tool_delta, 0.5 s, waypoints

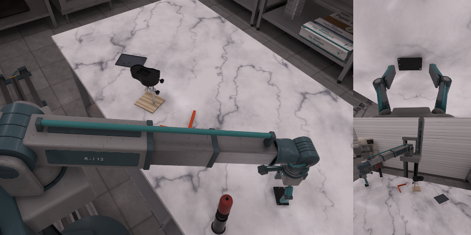R 363 921 459, 0 100 0, 1 0 100, 77. Base. Camera 972, 0 76 65, 100 0 0

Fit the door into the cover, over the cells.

R491491512500500501500 B500500500
